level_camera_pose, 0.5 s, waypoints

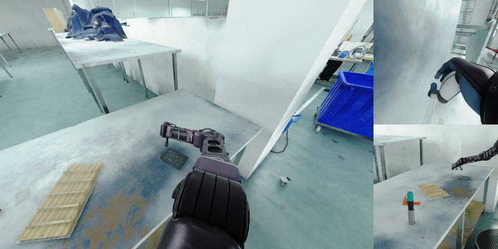R -104 575 641, 48 65 59, -83 10 55, 5, tips 15 27 90, 15 52 91, 5 36 62, -8 34 55, -17 33 50. Base. Head -70 39. Camera 639, 0 63 77, 100 0 0
R474644410548565559417510555005t500500500i500500500m500500500r500500500l500500500 B500500500 E500500

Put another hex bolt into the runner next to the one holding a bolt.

R479644389519596521414506550005
